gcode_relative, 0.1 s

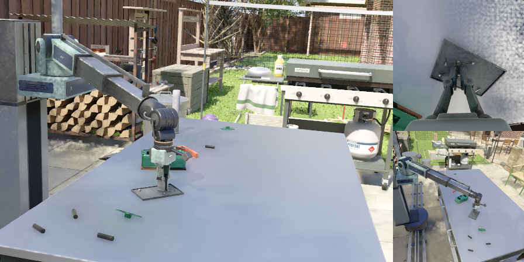R 748 -604 18, 2 0 -100, -31 -95 0, 6. Base. Camera 1145 -2028 555, -20 95 -23, 98 21 5

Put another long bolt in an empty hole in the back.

G91 G1 X0.0 Y0.0 Z0.6 A0.0 B0.0 C1.0 S5.2
